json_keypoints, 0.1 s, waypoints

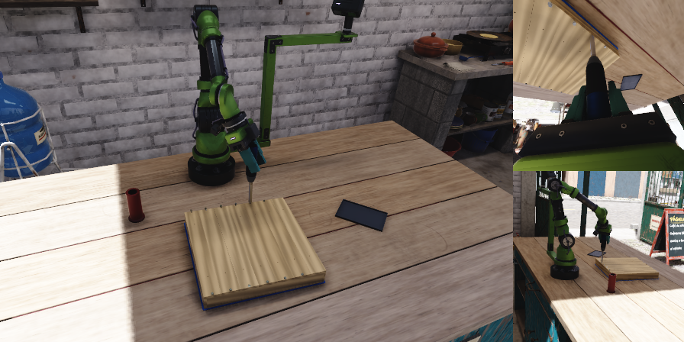R 274 54 191, 36 37 -86, -70 71 0, 36. Camera 1088 -319 751, -76 35 -55, 39 92 5
{"arm": {"points": [230.6, 10.2, 293.6, 293.9, 34.3, 190.7, 254.7, 73.9, 190.9]}}

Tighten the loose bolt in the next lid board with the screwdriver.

{"arm": {"points": [231.7, 11.5, 289.6, 281.3, 47.0, 185.8, 267.3, 61.3, 185.9]}}
